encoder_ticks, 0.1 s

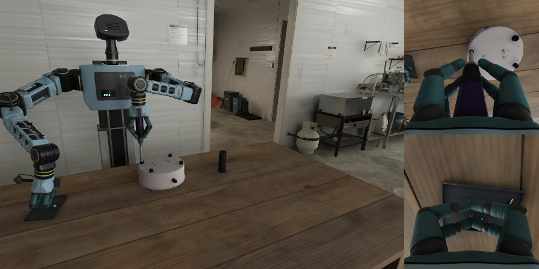R joints 66 49 -94 78 -111 73 45, 495 -341 774, -3 -19 -98, -99 16 0, 0, tips 19 -6 107, 19 5 108, -19 5 108, -19 -5 108. L joints 76 27 -73 108 -100 103 160, 414 51 995, 0 0 -100, 14 99 0, 20, tips 19 18 131, 19 -18 131, -19 -18 131, -19 18 131. Torso joints 719. Base. Camera 1443 -146 1320, -86 42 -30, 43 90 2
2797,2602,982,2937,790,2880,2559,0,19,-6,107,19,5,108,-19,5,108,-19,-5,108,2909,2355,1212,3274,915,3222,3866,20,19,18,131,19,-18,131,-19,-18,131,-19,18,131,719,0,0,2048

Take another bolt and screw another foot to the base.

2797,2602,982,2937,790,2880,2559,0,19,1,103,19,-6,99,-19,-5,99,-19,6,99,2909,2356,1212,3275,914,3222,3866,19,19,17,131,19,-18,131,-19,-18,131,-19,18,131,719,0,0,2048
